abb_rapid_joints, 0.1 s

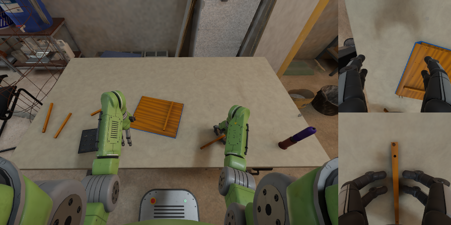R joints 18 -11 44 61 142 116 -84, 460 -321 761, 0 1 -100, -89 -46 0, 30, tips 18 -23 130, 18 23 130, -18 23 131, -18 -23 131. L joints 3 -35 85 54 133 131 -51, 442 215 880, 0 0 -100, 100 0 0, 126, tips 18 74 147, 18 -74 147, -18 -74 147, -18 74 147. Torso joints 724. Base. Head 0 56. Camera 104 0 1559, 56 0 -83, 0 -100 0
T_ROB_R: MoveAbsJ [18.4,-10.8,44.0,61.4,141.8,115.9,-84.4], vmax, fine, tool0;
T_ROB_R: g_MoveTo 30.2;
T_ROB_R: Set_thumb [18.4,-23.0,130.0];
T_ROB_R: Set_index [18.4,23.1,130.5];
T_ROB_R: Set_middle [-18.4,23.4,131.2];
T_ROB_R: Set_ring [-18.4,-23.5,130.6];
T_ROB_L: MoveAbsJ [2.9,-35.0,84.9,54.3,132.5,131.1,-50.6], vmax, fine, tool0;
T_ROB_L: g_MoveTo 126.1;
T_ROB_L: Set_thumb [18.4,74.0,146.6];
T_ROB_L: Set_index [18.4,-74.0,146.6];
T_ROB_L: Set_middle [-18.4,-74.0,146.6];
T_ROB_L: Set_ring [-18.4,74.0,146.6];
Set_torso [724.2];
Set_base [0.0,0.0,0.0];
Set_head [0.0,56.0];

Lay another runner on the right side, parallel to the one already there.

T_ROB_R: MoveAbsJ [18.4,-10.6,43.5,61.3,142.2,115.0,-83.9], vmax, fine, tool0;
T_ROB_R: Set_thumb [18.4,-23.2,130.1];
T_ROB_R: Set_index [18.4,23.2,130.4];
T_ROB_R: Set_middle [-18.4,22.7,131.6];
T_ROB_R: Set_ring [-18.4,-22.6,130.5];
T_ROB_L: Set_index [18.4,-74.1,146.5];
T_ROB_L: Set_middle [-18.4,-74.1,146.5];
T_ROB_L: Set_ring [-18.4,74.1,146.5];
Set_base [-0.1,0.1,0.0];
